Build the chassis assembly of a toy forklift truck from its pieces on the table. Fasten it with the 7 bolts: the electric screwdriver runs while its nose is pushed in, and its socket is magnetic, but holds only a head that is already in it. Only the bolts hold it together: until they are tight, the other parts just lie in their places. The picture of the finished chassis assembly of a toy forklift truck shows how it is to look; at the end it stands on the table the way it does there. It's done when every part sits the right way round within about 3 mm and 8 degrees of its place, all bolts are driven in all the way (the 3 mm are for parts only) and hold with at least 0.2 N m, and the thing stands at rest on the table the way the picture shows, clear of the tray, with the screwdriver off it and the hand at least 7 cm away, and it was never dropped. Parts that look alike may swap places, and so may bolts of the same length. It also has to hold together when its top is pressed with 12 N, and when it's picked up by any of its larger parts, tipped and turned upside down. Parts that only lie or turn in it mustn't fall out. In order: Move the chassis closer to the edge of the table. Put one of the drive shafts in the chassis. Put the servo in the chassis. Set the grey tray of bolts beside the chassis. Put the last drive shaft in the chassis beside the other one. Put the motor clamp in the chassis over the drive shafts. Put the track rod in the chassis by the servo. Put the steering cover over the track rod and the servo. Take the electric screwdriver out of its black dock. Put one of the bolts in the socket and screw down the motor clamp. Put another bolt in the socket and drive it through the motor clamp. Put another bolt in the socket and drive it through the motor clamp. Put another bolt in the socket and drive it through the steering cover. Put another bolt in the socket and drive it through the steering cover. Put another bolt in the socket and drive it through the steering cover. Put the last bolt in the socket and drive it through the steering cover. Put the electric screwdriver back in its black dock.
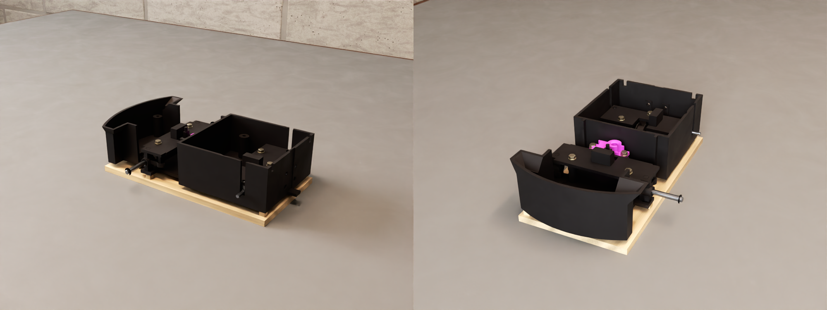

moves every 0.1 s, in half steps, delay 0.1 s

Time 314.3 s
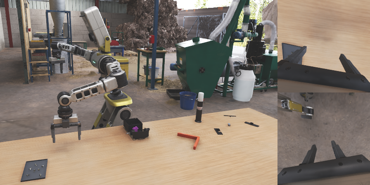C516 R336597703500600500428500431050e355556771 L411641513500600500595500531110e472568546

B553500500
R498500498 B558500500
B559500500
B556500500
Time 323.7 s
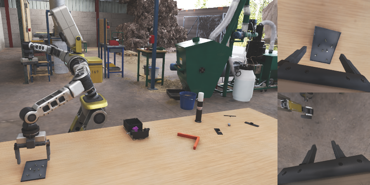C516 R295597685500600500428500430050e314556753 L388652479500600501595500530110e432570529

L500542498
L500532500
L500520500
L498508500
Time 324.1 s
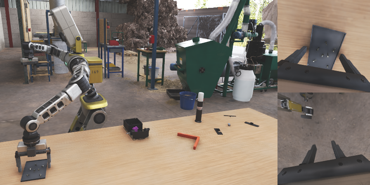C516 R295597685500600500428500430050e314556753 L388659479500600501595500530110e429572528

L500502500498500500460
L500500500500500500460
L500500500500500500460
hold
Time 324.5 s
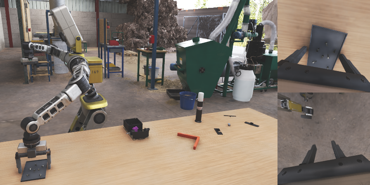C516 R295597685500600500428500430050e314556753 L388659479500600500595500530110e429572528

hold
hold
L500500500500500500490
L500500500500500500490
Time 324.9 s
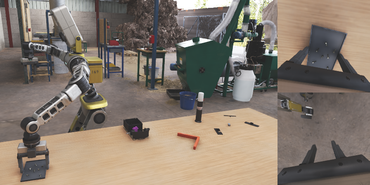C516 R295597685500600500428500430050e314556753 L388659479500600500595500530095e429572528

L500500500500500500490
hold
hold
hold
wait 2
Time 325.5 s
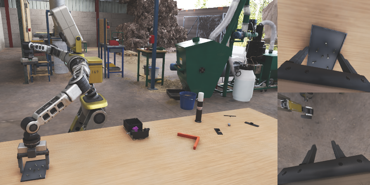C516 R295597685500600500428500430050e314556753 L388659479500600500595500530096e429572528

hold
hold
hold
hold
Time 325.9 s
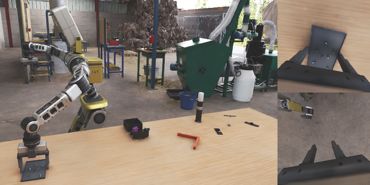C516 R295597685500600500428500430050e314556753 L388659479500600500595500530096e429572528

Le507514503
hold
hold
hold
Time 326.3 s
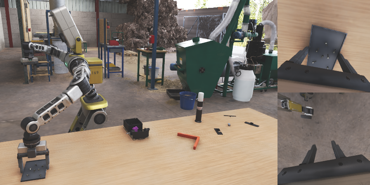C516 R295597685500600500428500430050e314557753 L388659479500600500595500530096e430574529

hold
hold
hold
hold
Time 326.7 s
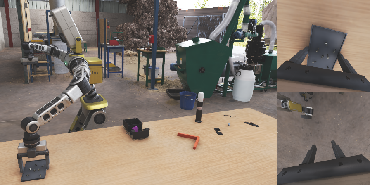C516 R295597685500600500428500430050e314557753 L388659479500600500595500530096e430574529

hold
hold
hold
hold
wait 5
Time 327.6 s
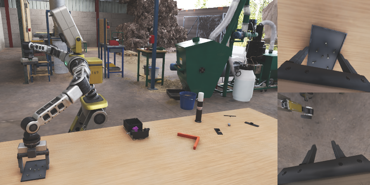C516 R295597685500600500428500430050e314557753 L388659479500600500595500530096e430574529

hold
hold
hold
hold
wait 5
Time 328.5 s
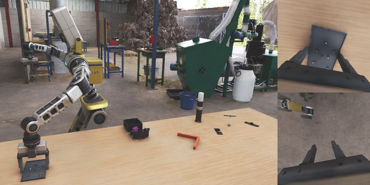C516 R295597685500600500428500430050e314557753 L388659479500600500595500530096e430574529

hold
hold
hold
hold
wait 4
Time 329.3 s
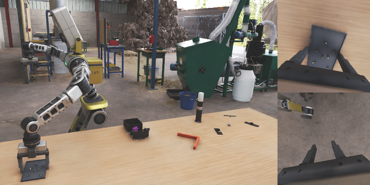C516 R295597685500600500428500430050e314557753 L388659479500600500595500530096e430574529

hold
hold
L498496500
L497478505500502500500
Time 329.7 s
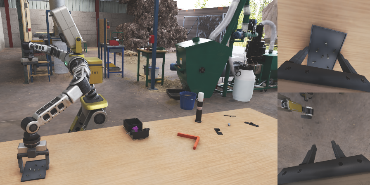C516 R295597685500600500428500430050e314557753 L388659479500600500595500530096e430574529

L489458515500508500500
L473448534500518500500
L455450557500528502500
L443460569500536502500
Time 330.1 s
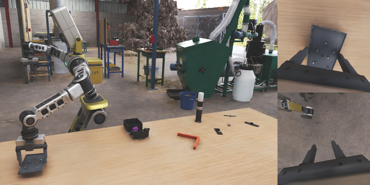C516 R295597685500600501428501430050e314557753 L381650488500600500599500513096e434571529

L434468575500540500500
L429470581502542500500
L429468581502542502500
L434468575500538502500
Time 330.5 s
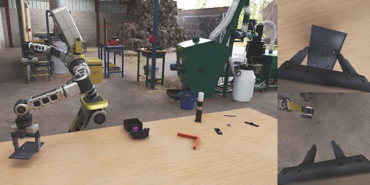C516 R295597685500600501428501430050e314557753 L366644505500600501598500482096e432571529

L443472567500534500500
L456478552502528500500
L473484534502518500500
L487488515500508502500
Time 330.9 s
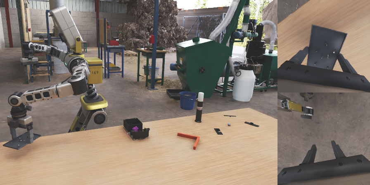C516 R295597685500600501428501430050e314557753 L358641515501600501594499465096e427572528

L495492505
L500494500500500500500
hold
hold
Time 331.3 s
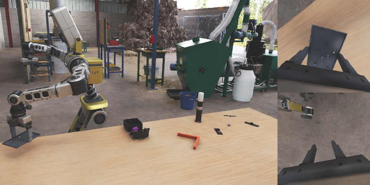C516 R295597685500600501428501430050e314557753 L357641515501600501593500464096e426572528

B497500500
B490500500
B481500499
B472500499
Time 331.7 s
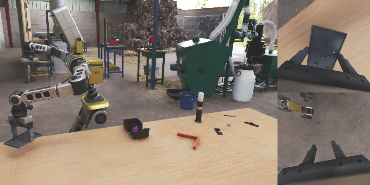C516 R299597687500600501428501430050e318557755 L361641517501600501593500464096e430572529

L500492502 B463500499
B455500499
L500492502 B449500499
R503500503 B444500499
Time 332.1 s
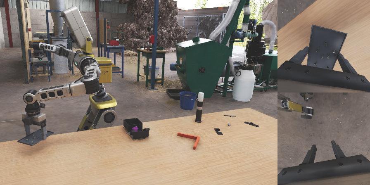C516 R319597696500600501428501431050e336557762 L380641526501600501593500464096e447572537

B439500499
L498494502 B435500498
B433500498
B432500498
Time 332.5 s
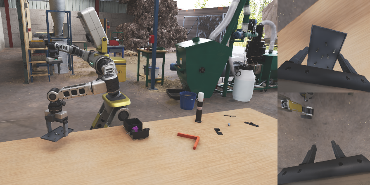C516 R346597708500600501428501431050e362557774 L406641538501600501593500463096e472573548

B432500498
B433500498
B435500499
L502494500 B438500499
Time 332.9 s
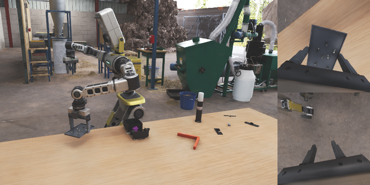C516 R370597719500600500427500431050e390557787 L429641548501600501593500463096e498573560

B443500499
B450500499
B457500499
B464501499
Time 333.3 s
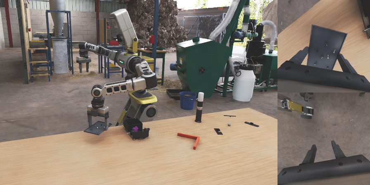C516 R393597729500600500427500432050e411557796 L452641558501600501593500462096e519572568

B471501499
B480500499
R498500500 B489499500
L500494500
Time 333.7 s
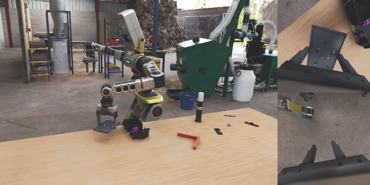C516 R400597732500600500427500432050e420557799 L459641561501600501593500462096e528572572

R498500498 L500494500
hold
hold
hold
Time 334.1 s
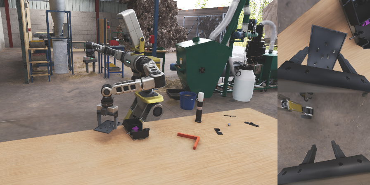C516 R400597732500600501427501432050e420557799 L459641561501600501593500462096e528572572

hold
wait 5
L502510500
L505530497
L505544497
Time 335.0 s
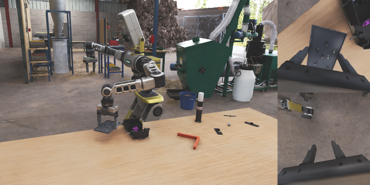C516 R400597732500600500427501432050e420557799 L459644561501600501593500462096e528573572

L502548498
L500544500
L500534500
L500516500
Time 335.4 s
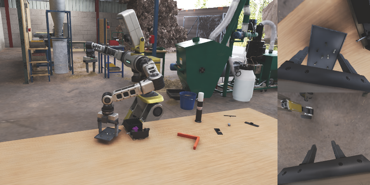C516 R400597732500600501427501432050e420557799 L459655560501600501593500462096e525576572

hold
hold
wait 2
L500496500
L502504502498498500500
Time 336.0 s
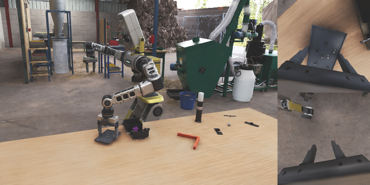C516 R400597732500600501427501432050e420557799 L459657560501600501593500462096e525577572

L502508502
L502504502
L500498500
hold
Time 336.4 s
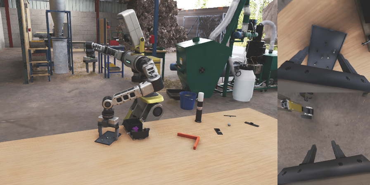C516 R400597732500600501427501432050e420557799 L460659560500600500593500463096e525577572

L500500500500500500514
hold
hold
hold
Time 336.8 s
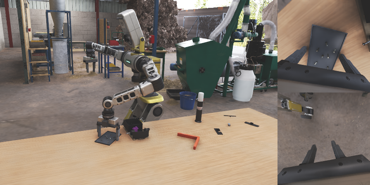C516 R400597732500600500427500432050e420557799 L459659560500600500593500463110e525577572

hold
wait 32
L500498500
L500482500
L500460500
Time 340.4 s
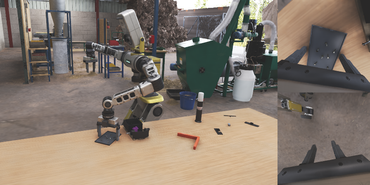C516 R400597732500600500427500432050e420557799 L460659560500600500593500463110e525577572

L505444497500492500500
L512436491500482500500
L524444480500466500500
L535458472502448498460
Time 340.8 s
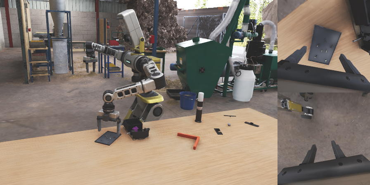C516 R400597732500600500427500432050e420557799 L461646559500600500596500472110e531572573

L542476468502438498460
L546488466500434500460
L548496465500432500460
L547498463500430500460
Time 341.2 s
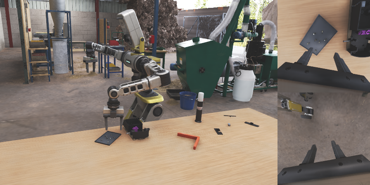C516 R400597732500600500427500432050e420557799 L471641552501600501598499520042e538569574

L550500465500430500484
L552498466500430498500
L550498465500432498500
L548500465500432500500
